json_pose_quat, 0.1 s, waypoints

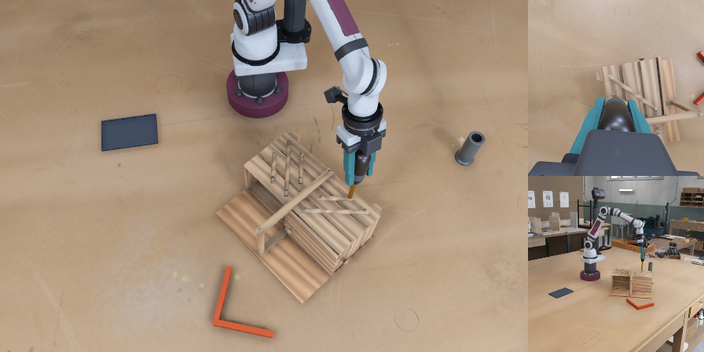R 420 155 241, 19 7 -98, 36 -93 0, 33. Camera 879 -82 1090, -49 5 -87, 13 99 -1
{"arm": {"position": [0.420, 0.155, 0.241], "rotation": [0.019, -0.978, -0.181, -0.102], "gripper": 0.033}}

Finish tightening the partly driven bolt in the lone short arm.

{"arm": {"position": [0.420, 0.155, 0.235], "rotation": [0.025, -0.978, -0.181, -0.097], "gripper": 0.000}}
